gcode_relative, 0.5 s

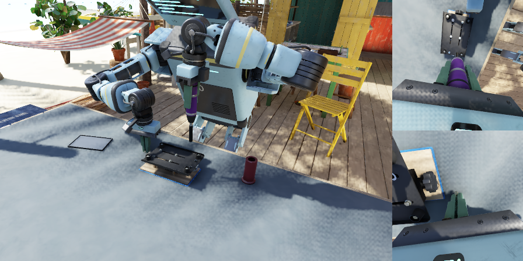R 440 -81 25, -5 -1 -100, 18 -98 0, 3. L 457 120 270, 0 -5 -100, -100 0 0, 33. Base. Camera 1107 476 566, -78 -40 -47, -47 88 4

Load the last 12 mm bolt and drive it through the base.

T1 G91 G1 X-3.4 Y-1.0 Z36.5 A19.0 B-19.4 C13.5 S0.0
T2 G91 G1 X-10.8 Y-87.4 Z3.3 A0.0 B0.0 C0.0 S0.3
